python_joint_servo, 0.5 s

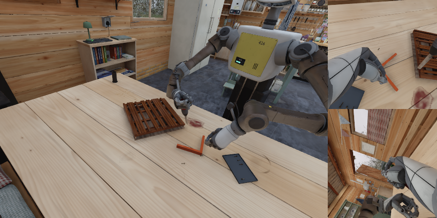R joints 42 22 -37 87 135 -22 20, 662 117 287, -29 90 33, 95 32 -5, 0, tips 25 82 121, 25 84 101, 6 44 76, -12 37 70. L joints 38 59 -49 112 65 -60 84, 605 200 103, -28 -62 -73, -86 -17 47, 0, tips 19 -46 123, 20 -57 123, 7 -47 74, -11 -45 66. Torso joints 729. Base. Camera 1104 475 605, -50 -65 -57, -83 55 9
right.servo_j([0.738, 0.392, -0.652, 1.514, 2.348, -0.387, 0.341])
right.gripper.move(0.000)
right.move_thumb(0.025, 0.082, 0.121)
right.move_index(0.025, 0.084, 0.101)
right.move_middle(0.006, 0.044, 0.076)
right.move_ring(-0.012, 0.037, 0.070)
left.servo_j([0.663, 1.024, -0.862, 1.954, 1.140, -1.040, 1.466])
left.gripper.move(0.000)
left.move_thumb(0.019, -0.046, 0.123)
left.move_index(0.020, -0.057, 0.123)
left.move_middle(0.007, -0.047, 0.074)
left.move_ring(-0.011, -0.045, 0.066)
torso.move(0.729)
base.move(0.000, 0.000, 0.000)

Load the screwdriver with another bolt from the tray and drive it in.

right.servo_j([0.831, 0.558, -0.848, 1.692, 2.259, -0.363, 0.321])
right.move_thumb(0.028, 0.096, 0.109)
right.move_index(0.025, 0.078, 0.099)
right.move_middle(0.006, 0.046, 0.073)
right.move_ring(-0.013, 0.040, 0.067)
left.servo_j([0.639, 0.998, -0.967, 2.099, 0.673, -1.138, 1.534])
left.move_thumb(0.020, -0.048, 0.122)
left.move_index(0.020, -0.054, 0.122)
left.move_middle(0.007, -0.047, 0.075)
